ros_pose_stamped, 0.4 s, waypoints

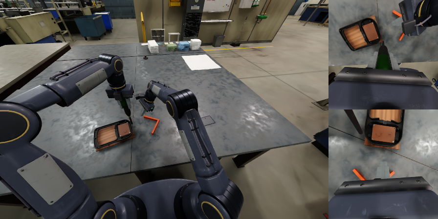R 580 63 111, -12 47 -87, 90 43 11, 0. L 495 124 280, -1 0 -100, -14 -99 0, 30. Base. Head -9 46. Camera 53 -12 686, 68 -11 -72, -16 -99 0
right_pose: {position: {x: 0.5799, y: 0.0633, z: 0.1106}, orientation: {x: -0.505, y: -0.826, z: -0.177, w: 0.179}}
right_gripper: {position: 0.0000}
left_pose: {position: {x: 0.4953, y: 0.1238, z: 0.2801}, orientation: {x: 0.997, y: -0.072, z: -0.004, w: 0.002}}
left_gripper: {position: 0.0300}
base: {forward: 0.0000, left: 0.0000, turn_left: 0.000}
head: {pan: -0.159, tilt: 0.803}

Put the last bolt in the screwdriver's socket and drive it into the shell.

right_pose: {position: {x: 0.5740, y: -0.0371, z: 0.1206}, orientation: {x: -0.469, y: -0.861, z: -0.147, w: 0.134}}
right_gripper: {position: 0.0150}
left_pose: {position: {x: 0.4950, y: 0.1236, z: 0.2809}, orientation: {x: 0.998, y: -0.068, z: -0.005, w: 0.005}}
left_gripper: {position: 0.0003}
base: {forward: -0.0001, left: -0.0007, turn_left: 0.000}
head: {pan: -0.150, tilt: 0.803}
